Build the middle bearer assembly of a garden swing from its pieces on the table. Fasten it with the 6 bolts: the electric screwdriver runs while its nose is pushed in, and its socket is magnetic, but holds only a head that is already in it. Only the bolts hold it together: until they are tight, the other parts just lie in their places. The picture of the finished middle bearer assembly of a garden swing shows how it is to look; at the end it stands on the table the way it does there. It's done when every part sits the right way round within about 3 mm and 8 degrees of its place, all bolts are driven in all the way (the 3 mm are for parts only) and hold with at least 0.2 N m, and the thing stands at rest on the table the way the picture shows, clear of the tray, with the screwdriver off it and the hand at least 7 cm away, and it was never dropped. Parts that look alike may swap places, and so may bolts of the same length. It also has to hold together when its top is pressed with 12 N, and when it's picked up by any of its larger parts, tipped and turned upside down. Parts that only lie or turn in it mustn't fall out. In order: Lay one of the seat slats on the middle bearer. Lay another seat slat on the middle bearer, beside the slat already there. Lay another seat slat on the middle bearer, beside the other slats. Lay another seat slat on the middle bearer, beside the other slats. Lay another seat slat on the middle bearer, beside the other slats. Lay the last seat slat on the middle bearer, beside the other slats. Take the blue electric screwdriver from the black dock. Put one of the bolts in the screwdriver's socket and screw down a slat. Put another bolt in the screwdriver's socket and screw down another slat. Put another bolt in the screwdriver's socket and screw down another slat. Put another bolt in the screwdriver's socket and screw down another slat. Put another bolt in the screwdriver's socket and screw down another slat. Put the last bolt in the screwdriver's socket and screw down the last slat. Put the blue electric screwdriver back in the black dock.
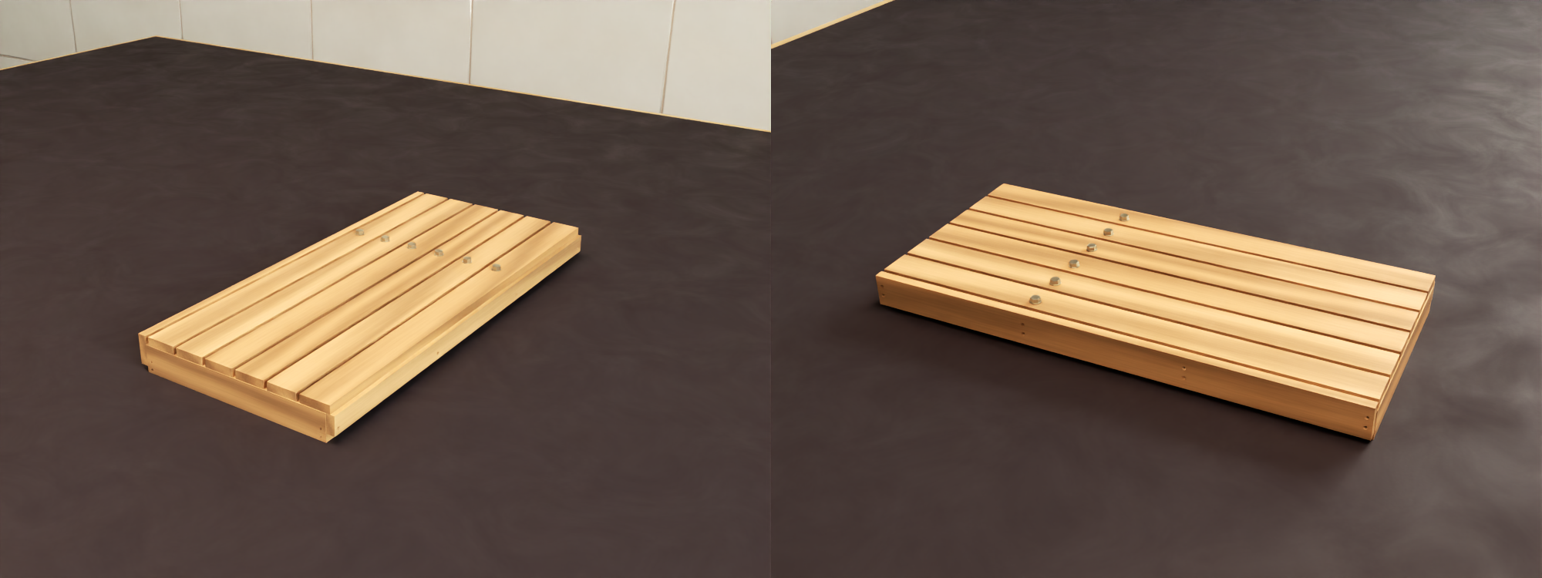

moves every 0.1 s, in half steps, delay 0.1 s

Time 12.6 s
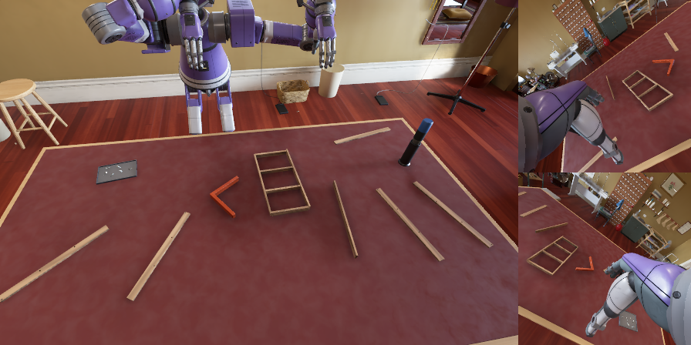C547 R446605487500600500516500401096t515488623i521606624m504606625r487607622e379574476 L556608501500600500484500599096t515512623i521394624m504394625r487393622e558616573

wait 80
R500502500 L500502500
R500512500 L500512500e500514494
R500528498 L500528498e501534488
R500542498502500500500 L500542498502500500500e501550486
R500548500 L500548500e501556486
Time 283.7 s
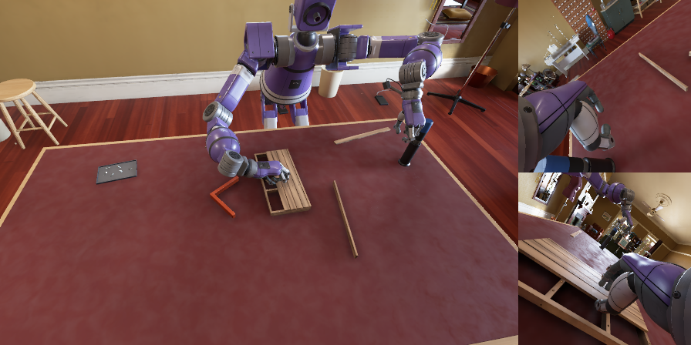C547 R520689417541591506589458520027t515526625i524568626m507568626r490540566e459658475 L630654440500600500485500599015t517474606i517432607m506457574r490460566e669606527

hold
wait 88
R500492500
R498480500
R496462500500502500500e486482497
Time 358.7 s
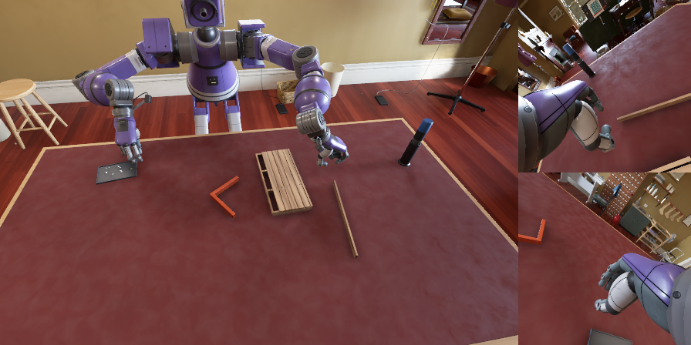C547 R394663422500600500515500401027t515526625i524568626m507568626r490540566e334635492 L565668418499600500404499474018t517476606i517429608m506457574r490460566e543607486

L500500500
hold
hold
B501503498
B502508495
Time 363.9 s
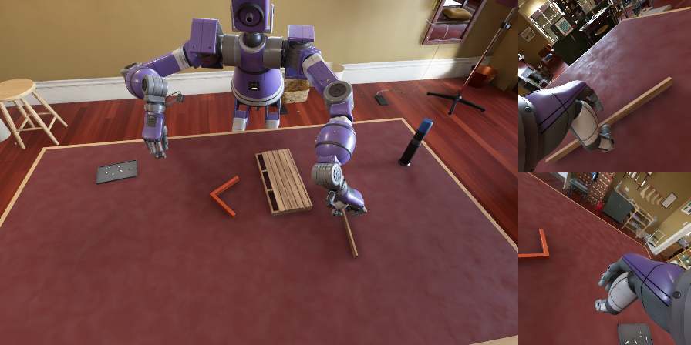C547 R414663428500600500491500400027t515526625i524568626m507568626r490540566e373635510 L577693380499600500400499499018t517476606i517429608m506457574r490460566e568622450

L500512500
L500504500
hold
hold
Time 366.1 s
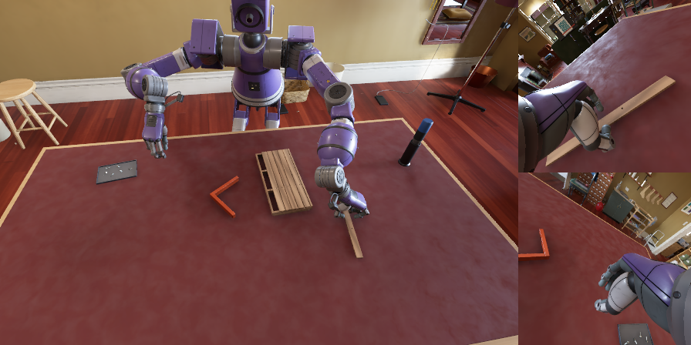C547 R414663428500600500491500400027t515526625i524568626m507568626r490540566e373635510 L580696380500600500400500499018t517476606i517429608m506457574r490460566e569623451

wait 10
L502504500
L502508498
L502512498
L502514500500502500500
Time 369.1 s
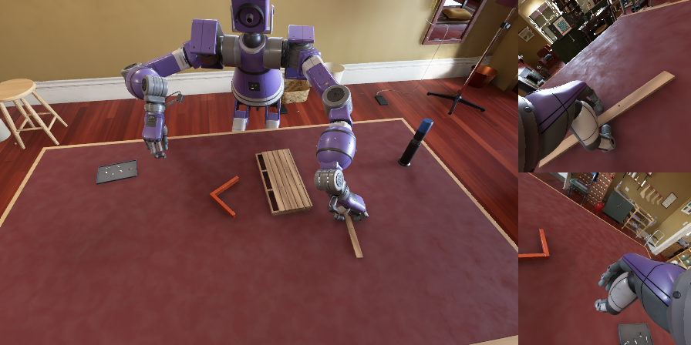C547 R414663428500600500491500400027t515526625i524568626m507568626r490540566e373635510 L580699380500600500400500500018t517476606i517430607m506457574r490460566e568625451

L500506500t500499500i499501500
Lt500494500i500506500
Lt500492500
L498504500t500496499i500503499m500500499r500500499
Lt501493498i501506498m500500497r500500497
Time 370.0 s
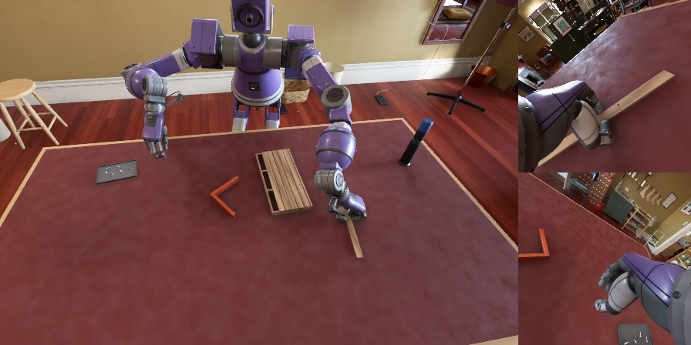C547 R414663428500600500491500400027t515526625i524568626m507568626r490540566e373635510 L580700380500600500400500500007t517468605i518436606m506457570r490459562e567626450

L500506500m500500497r500500497
Lt501490496m500500497
Lm500500497r500499497
L500506500i502510496m500500497
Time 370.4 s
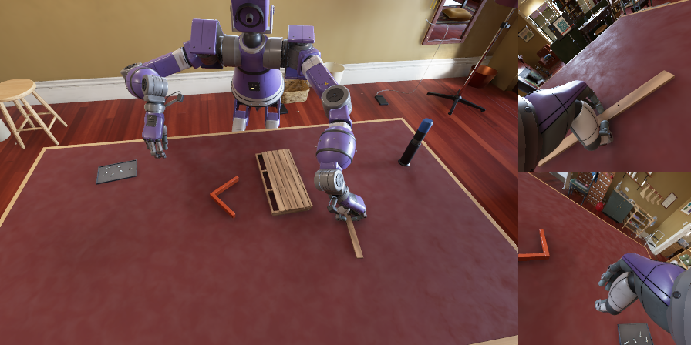C547 R414663428500600500491500400027t515526625i524568626m507568626r490540566e373635510 L580699380500600500400500500006t517468606i518436606m506457566r490459559e567626450

Lm500499498r500499498
Lr500499498
Lm500499499
Lm500499499r500499499
Le507570519
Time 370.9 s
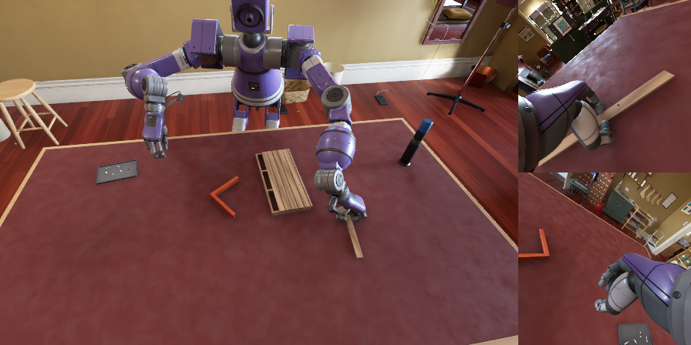C547 R414663428500600500491500400027t515526625i524568626m507568626r490540566e373635510 L580699380500600500400500500007t517468606i518436607m506456563r490458556e567626450

L500506500
hold
L512498505
L506484502
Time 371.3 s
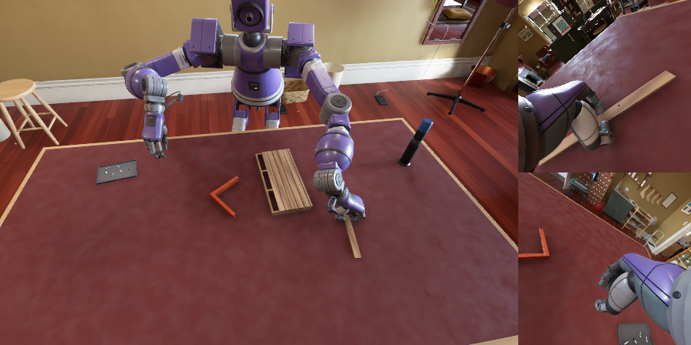C547 R414663428500600500491500400027t515526625i524568626m507568626r490540566e373635511 L579699380499600500400499500007t517468606i518437607m506455563r490457556e568634453

L496460502
L484438505500500498500
L465438513500500496500
L436452525502502494500
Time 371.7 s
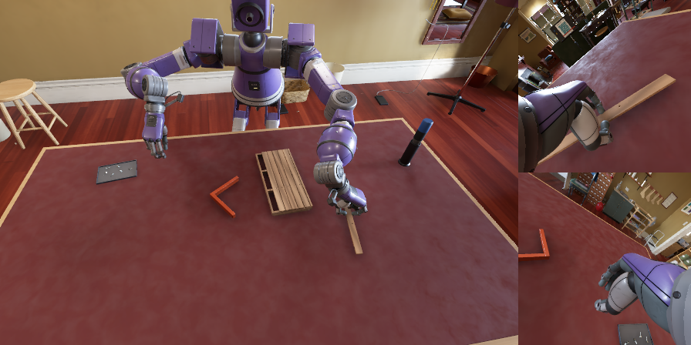C547 R415663428500600500491500400027t515526625i524568626m507568626r490540566e373635510 L577690381501600499400501500007t517468606i518437607m506455563r490457556e572631453

L420464532502502494500
L412466535500502494500e492488495
L410470537502504494500e483480489
L407472539502504494500e471470484
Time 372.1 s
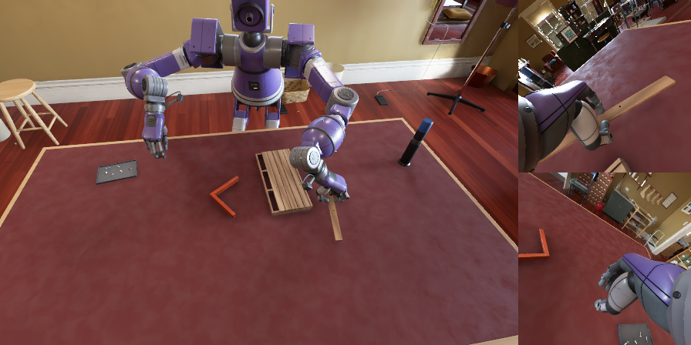C547 R414663428500600500491500400027t515526625i524568626m507568626r490540566e373635510 L560681388505600499400505502007t517468606i518437607m506455563r490457556e572628453

L407472539502502494500e462460481
L407468539502502494500e454450477
L405468541501502492500e444444478
L409468539501502492500e435440483
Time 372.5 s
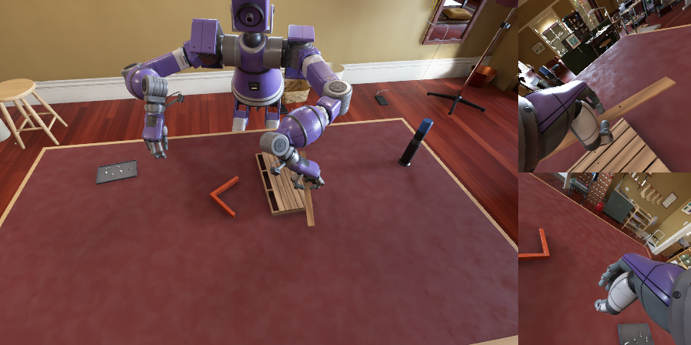C547 R414663428500600501491501400027t515526625i524568626m507568626r490540566e373635510 L540675397511599498401511504007t517468606i518437607m506455563r490457556e565620449

L412474535502502494500e431446487
L420478530502502496500e431458491
Re500500500 L438484523502502496500e444468496
L459486513502502498500e458470499
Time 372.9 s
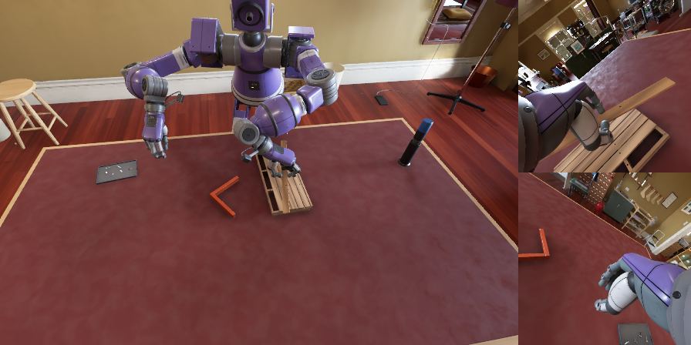C547 R414662427500600500491500400027t515526625i524568626m507568626r490540566e373634511 L522669404516599498401516506007t517468606i518437607m506455563r490457556e551609446

L477494510
L490494503500500500500
hold
L500500500
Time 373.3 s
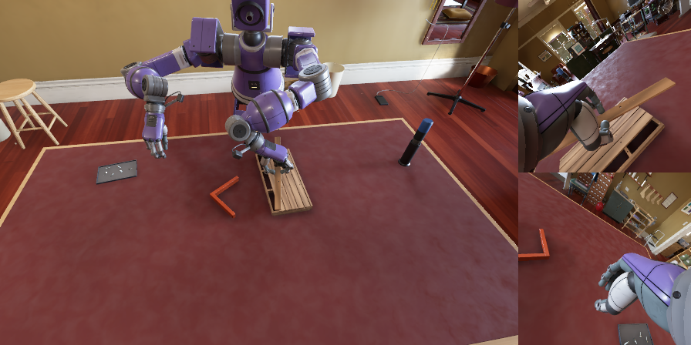C547 R415663428500600500491500400027t515526625i524568626m507568626r490540566e373634511 L518668406517599499402517507007t517468606i518437607m506455563r490457556e545605446

hold
hold
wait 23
B500496503
B499490508
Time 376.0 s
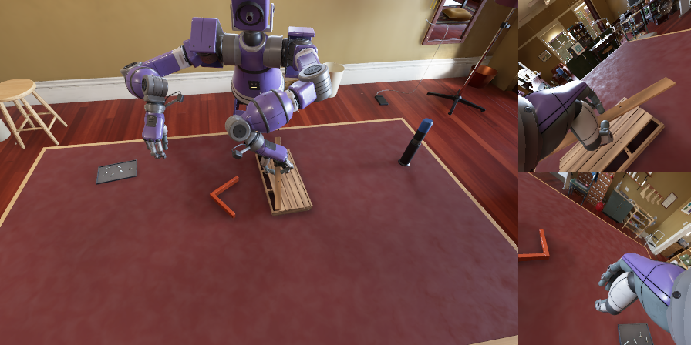C547 R414663428500600500491500400027t515526625i524568626m507568626r490540566e373634511 L518668406517599499402517507007t517468606i518437607m506455563r490457556e545605446

B498484513
B498479517
B498474521
B497470524
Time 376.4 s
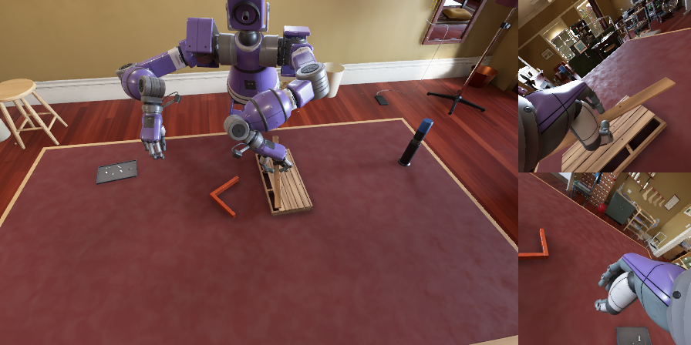C547 R413663426500600500494500400027t515526625i524568626m507568626r490540566e368634507 L517668408516599499401517503007t517468606i518437607m506455563r490457556e542605449

B497467526
B497466527
Lt502490495 B497466528
B497467528
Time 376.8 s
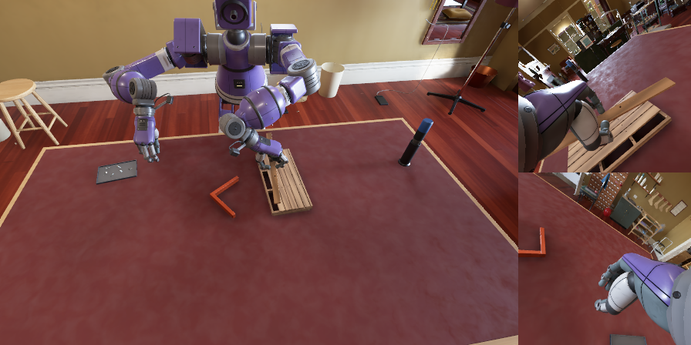C547 R408663422500600500502500400027t515526625i524568626m507568626r490540566e358634500 L513668412517599501401517496007t517468606i518437607m506455563r490457556e536605456

B498468526
B498471523
Lt500490495 B498475520
B498480516
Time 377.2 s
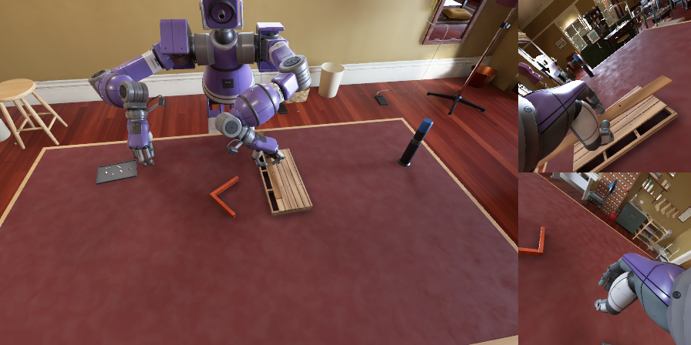C547 R405663418500600500510500401027t515526625i524568626m507568626r490540566e349634491 L510668416516599502402517488007t518468606i518438607m506455563r490457556e529605461

B498486511
B499492507
hold
hold
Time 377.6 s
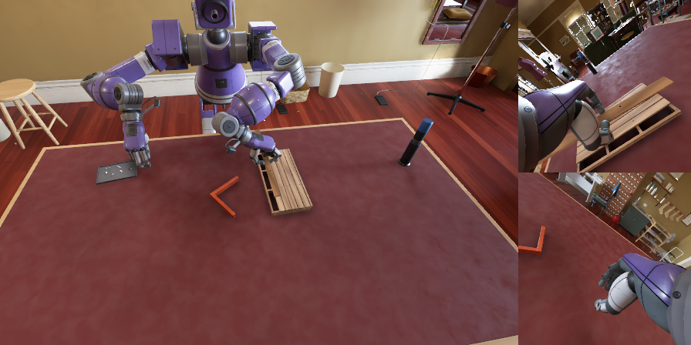C547 R403663416500600500514500401027t515526625i524568626m507568626r490540566e344634487 L508668418517599503403517484007t518468606i518437607m506455563r490457556e526605464

hold
hold
hold
hold
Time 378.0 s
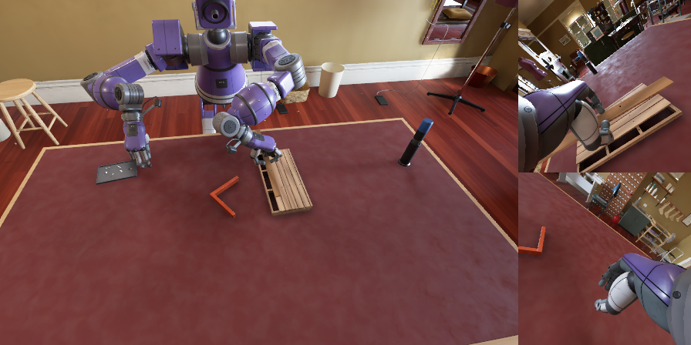C547 R404663416500600500514500401027t515526625i524568626m507568626r490540566e344634487 L509668418516599503403517484007t518468606i518437607m506455563r490457556e526605464

hold
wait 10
L500504500
L500516502496502500500e498496500
Re500500500 L500532502492502499500e496496500
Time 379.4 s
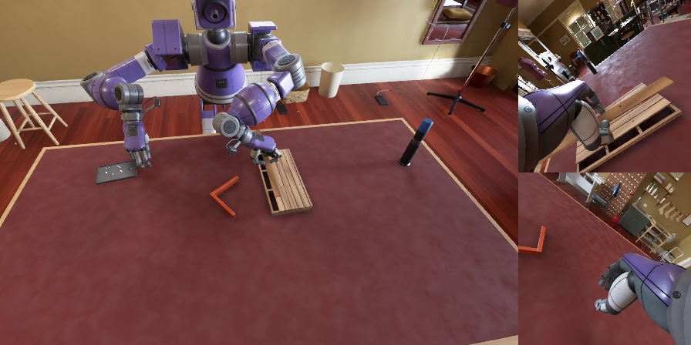C547 R403663416500600500514500401027t515526625i524568626m507568626r490540566e344634487 L509669418516599502403517484007t518468606i518437607m506455563r490457556e526605464

L498548500488504499500
L496558500488504499500
L498550498488504499500
L498546500
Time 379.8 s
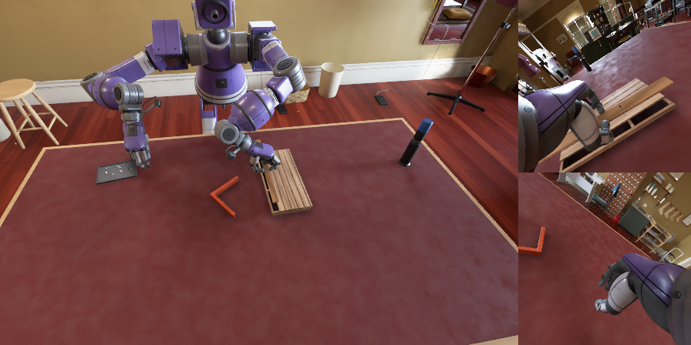C547 R403663415500600500514500401027t515526625i524568626m507568626r490540566e344634487 L508679418517598493402516485007t518468606i518437607m506455563r490457556e526608463

L498534500
L498524500498500500500e492508497
L498512500
hold
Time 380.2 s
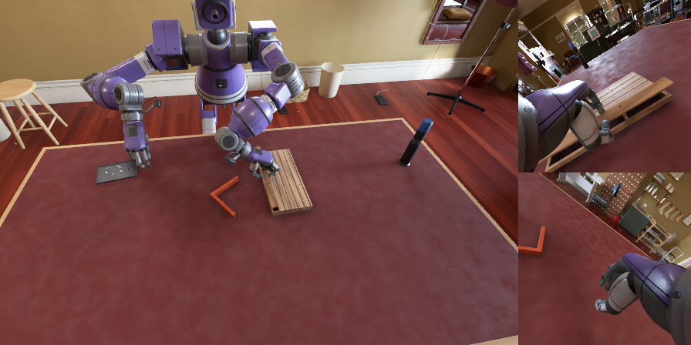C547 R403663416500600500514500401027t515526625i524568626m507568626r490540566e344634487 L508686418518598491402516486007t518468606i518437607m506455563r490457556e525612463

hold
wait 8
L502506500
L502514500
L504522500
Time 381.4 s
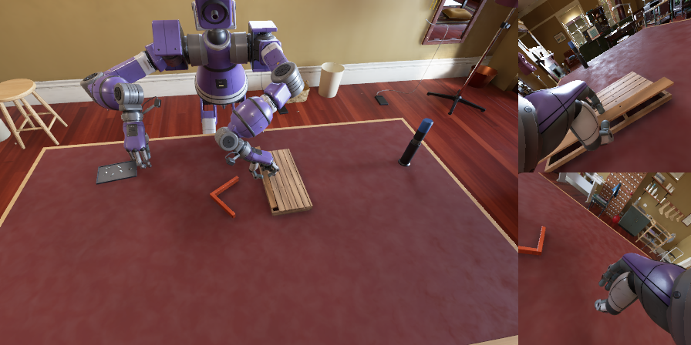C547 R403663416500600500514500401027t515526625i524568626m507568626r490540566e344634487 L508687418518598491402516486007t518468606i518437607m506455563r490457556e524612463

L504526502
L502526502498502500500
L502522502
L502516502
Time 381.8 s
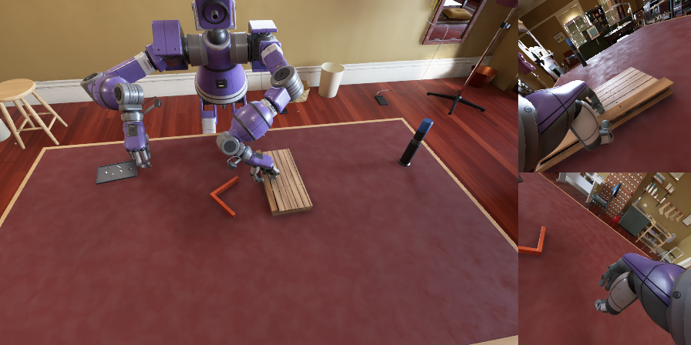C547 R403663416500600500514500401027t515526625i524568626m507568626r490540566e344634487 L509692418518598490402516486007t518468606i518437607m506455563r490457556e524615463

L500508500
hold
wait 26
L500500502
L498498502502498498500
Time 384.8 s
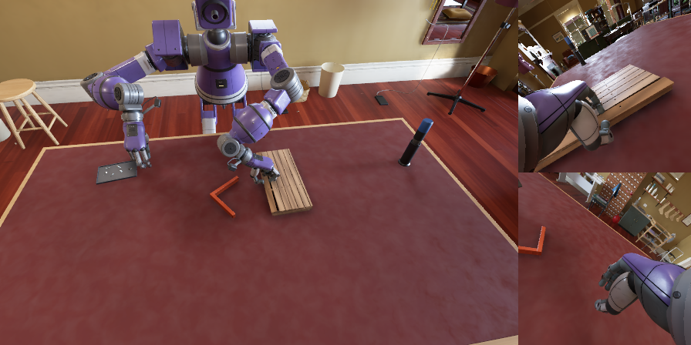C547 R403663416500600500514500401027t515526625i524568626m507568626r490540566e344634487 L509694418517598490402516486007t518468606i518437607m506455563r490457556e524617463

L498498502
hold
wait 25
Lt500491496
hold
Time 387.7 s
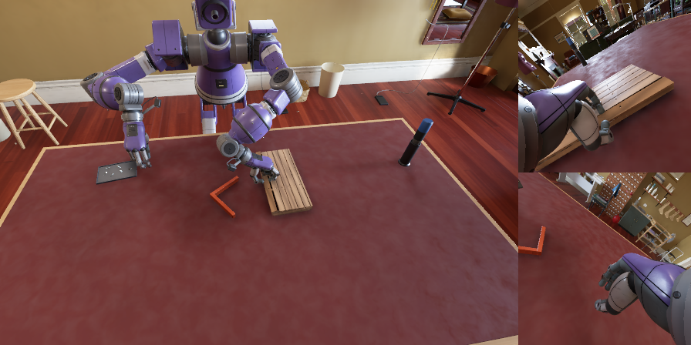C547 R403663416500600500514500401027t515526625i524568626m507568626r490540566e344634487 L509694419518598491402517486007t518468606i518437607m506455563r490457556e524617463

hold
hold
L500498498
hold
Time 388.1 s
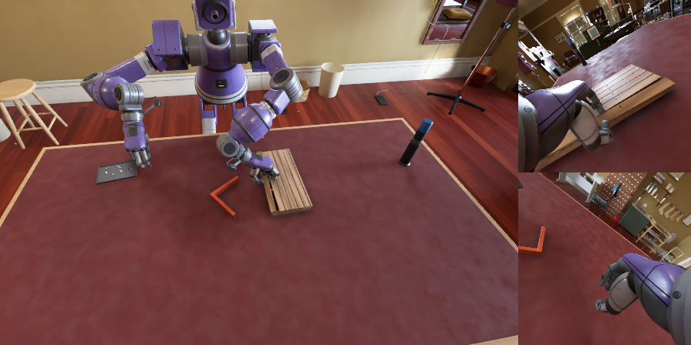C547 R403663416500600500514500401027t515526625i524568626m507568626r490540566e344634487 L509694419518598491402517486007t518468606i518437607m506455563r490457556e524617463

hold
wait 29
L500500500498498502500
L502500500498496502500
hold
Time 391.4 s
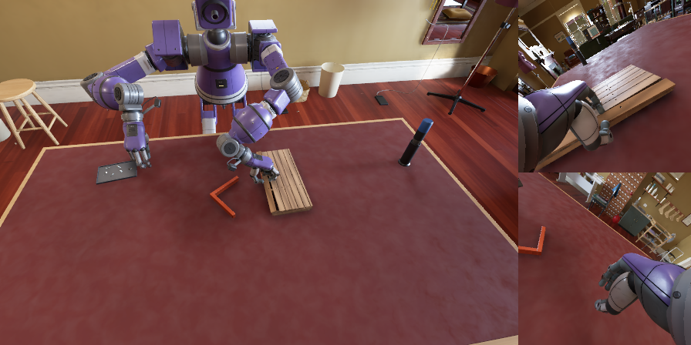C547 R403663416500600500514500401027t515526625i524568626m507568626r490540566e344634487 L509694418518598490402516485007t517468606i518437607m506455563r490457556e524617463

hold
Lt501490495
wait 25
Lt501491496
Lt500496498i500504498
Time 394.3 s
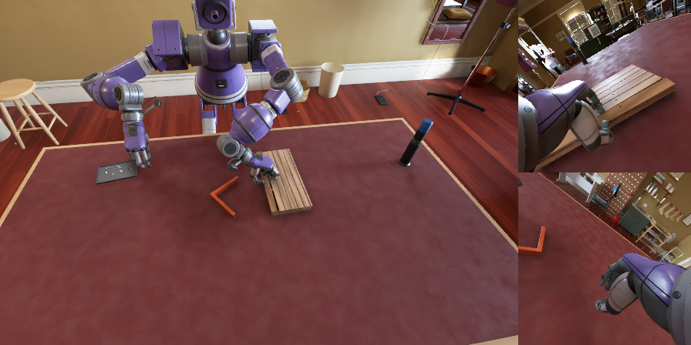C547 R403663416500600500514500401027t515526625i524568626m507568626r490540566e344634487 L509694418518598490403516484007t518468606i518437607m506455563r490457556e524617463

Lt500501500i500500501
Li500499500
Lt500502500i500498500
Lt500503500i500497499
